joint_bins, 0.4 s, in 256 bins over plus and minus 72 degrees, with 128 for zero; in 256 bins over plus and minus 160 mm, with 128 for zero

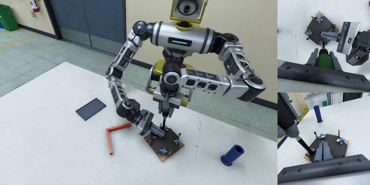R joints 35 24 -47 84 -82 55 -67, 465 27 56, 5 92 -40, 100 -5 1, 2. L joints 83 15 -80 94 -96 102 68, 420 21 155, 0 7 -100, -17 -98 -7, 36. Torso joints 360. Base. Camera 856 24 658, -70 -21 -68, -32 95 4

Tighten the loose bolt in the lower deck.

127 124 127 122 128 126 124 12 128 128 128 128 128 128 128 61 128 128 128 128
